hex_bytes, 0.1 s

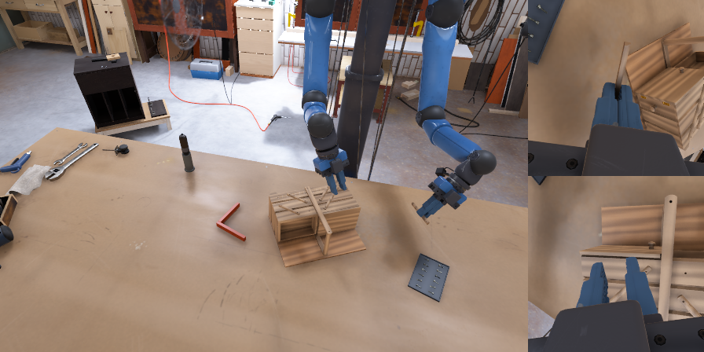R 232 712 739, 32 92 -24, -89 21 -40, 22. L 503 773 680, -61 76 -23, -78 -55 30, 5. Base. Camera 948, -1 67 75, 100 1 0

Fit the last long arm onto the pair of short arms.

80680186B8128187E5C3181790389F7618867A8EFA800800800
